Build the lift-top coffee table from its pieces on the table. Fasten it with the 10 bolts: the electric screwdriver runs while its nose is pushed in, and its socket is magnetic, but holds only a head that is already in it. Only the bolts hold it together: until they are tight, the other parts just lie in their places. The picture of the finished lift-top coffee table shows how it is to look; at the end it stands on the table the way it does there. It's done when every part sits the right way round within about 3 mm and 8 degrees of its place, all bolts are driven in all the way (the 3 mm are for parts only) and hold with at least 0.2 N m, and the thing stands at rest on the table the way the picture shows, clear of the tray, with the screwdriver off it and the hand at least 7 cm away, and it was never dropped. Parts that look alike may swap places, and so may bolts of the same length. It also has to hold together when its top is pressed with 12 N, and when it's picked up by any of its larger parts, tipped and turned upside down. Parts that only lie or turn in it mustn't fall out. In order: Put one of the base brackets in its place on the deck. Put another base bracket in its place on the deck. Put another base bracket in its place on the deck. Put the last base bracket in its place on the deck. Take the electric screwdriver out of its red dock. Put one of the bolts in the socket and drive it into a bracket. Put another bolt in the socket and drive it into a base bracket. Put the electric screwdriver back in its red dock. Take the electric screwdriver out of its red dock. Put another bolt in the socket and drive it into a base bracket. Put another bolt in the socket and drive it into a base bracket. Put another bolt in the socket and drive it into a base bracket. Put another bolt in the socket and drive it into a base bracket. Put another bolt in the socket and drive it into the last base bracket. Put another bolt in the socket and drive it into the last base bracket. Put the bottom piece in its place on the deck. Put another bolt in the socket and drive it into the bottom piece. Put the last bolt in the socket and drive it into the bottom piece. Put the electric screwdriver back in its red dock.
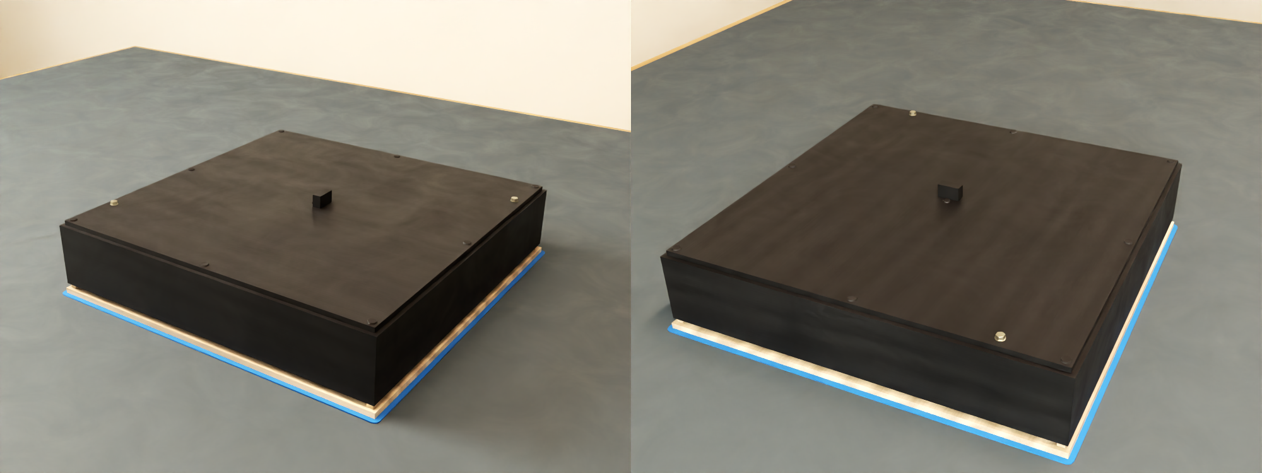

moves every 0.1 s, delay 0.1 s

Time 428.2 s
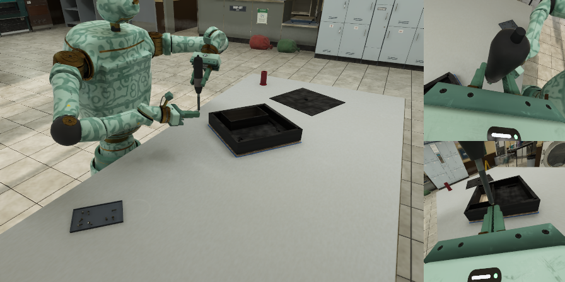C530 R487626524588520542543501410002e391604447 L486594522467565431410500543035e506579630

L499497500500504500500
hold
L500497500
hold
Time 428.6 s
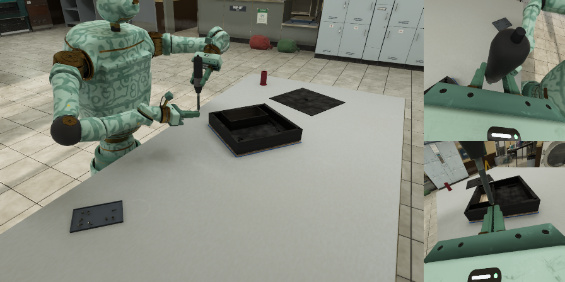C530 R487626524588520542543501410002e391604447 L485594522462564434413500550035e506580628

L499498501
hold
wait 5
L500498500
L500497500
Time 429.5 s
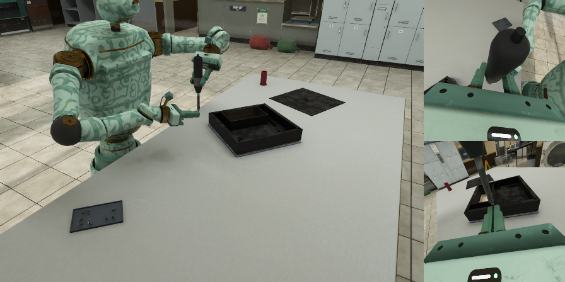C530 R487626524588520542543501410002e391604447 L485594522462564434413500549035e506580628

hold
L499498501
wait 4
L499498501
L499497501
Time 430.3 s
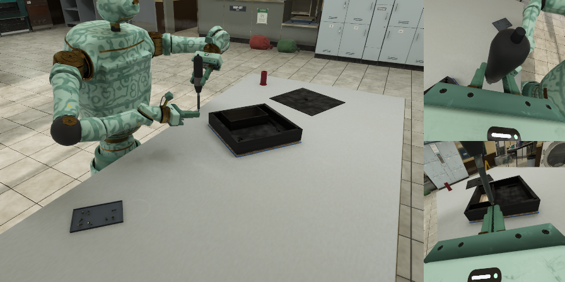C530 R487626524588520542543501410002e391604447 L486593522462564434413500549035e506580628

L499495501
L500495500
L500495500
hold
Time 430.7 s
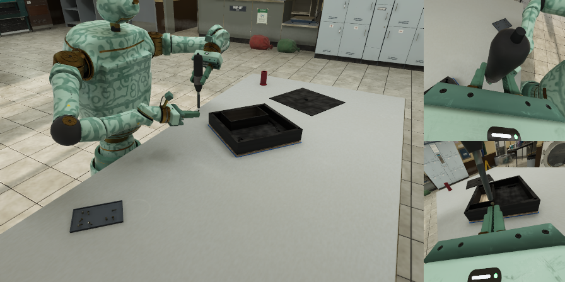C530 R487626524588520542543501410002e391604447 L486592522462564434413500549035e506579627

L499496501
hold
hold
hold
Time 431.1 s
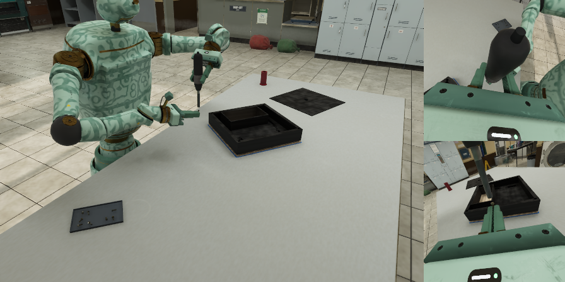C530 R487626524588520542543501410002e391604447 L486591522462564434413500549035e506579627

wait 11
L499500500
L499503500
L499505500
L500503500
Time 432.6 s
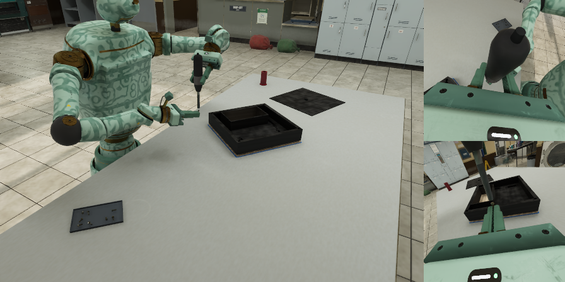C530 R487626524588520542543501410002e391604447 L486593521462564434413500549035e506579627

L499501500
L499501500
hold
L501499502
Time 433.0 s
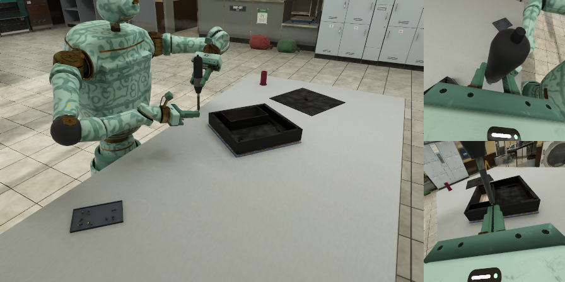C530 R487626524588520542543501410002e391604447 L485594521462564434413500549035e506580627

L500499502
L497499501
L497499500
L500499499
